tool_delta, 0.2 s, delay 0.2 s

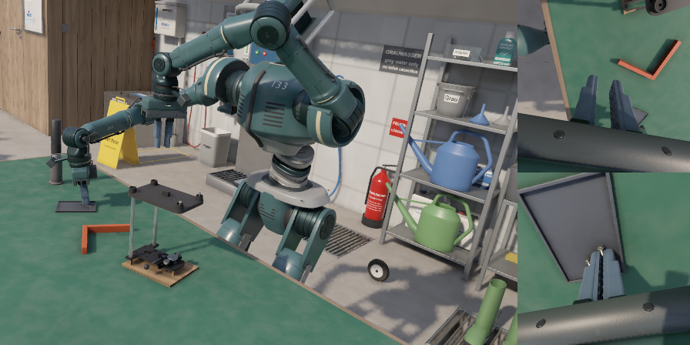R -479 571 1299, 13 99 4, -31 0 95, 2. L -223 312 1155, 0 100 -1, -85 -1 -53, 16. Base. Camera 1348, 4 30 95, 99 -13 0

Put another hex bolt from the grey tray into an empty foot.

R486492459496502469503 B500500500
